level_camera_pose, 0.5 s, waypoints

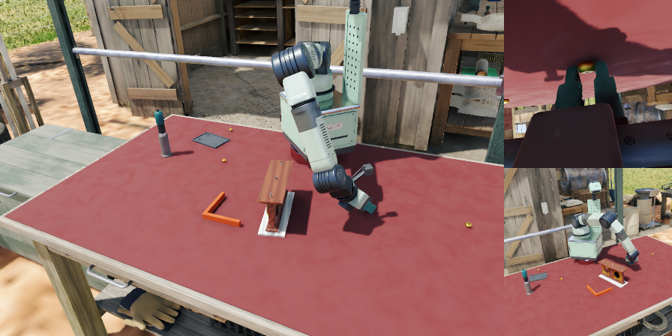R 311 739 997, 61 71 35, -50 0 86, 17. Camera 760, -3 50 87, 100 7 0
R578685499561571535450500586017

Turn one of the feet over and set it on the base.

R580685501524596514450500587016
